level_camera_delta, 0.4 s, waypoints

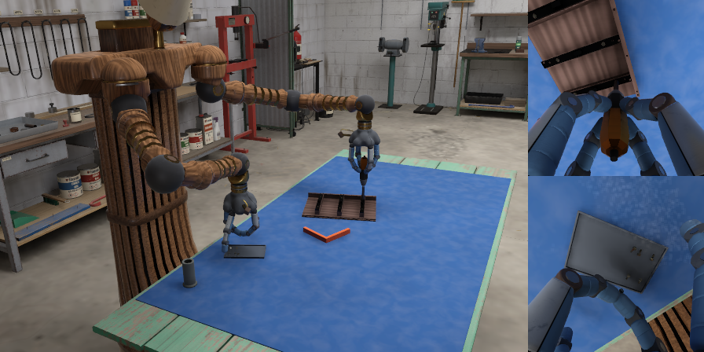R -109 812 1643, 0 100 0, -88 0 47, 0, tips 0 -7 161, 118 0 176, 0 8 162, -118 0 176. L 417 693 2025, 1 100 -4, -25 4 97, 24, tips 0 21 179, 22 0 178, 0 -24 179, -21 -1 178. Base. Camera 866, -1 33 94, 100 3 0

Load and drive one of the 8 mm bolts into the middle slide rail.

R500500500t500501499i501500500m500496497r500500500 L506498508494500504485t502473482i470502482m500538474r529499481 B500500500
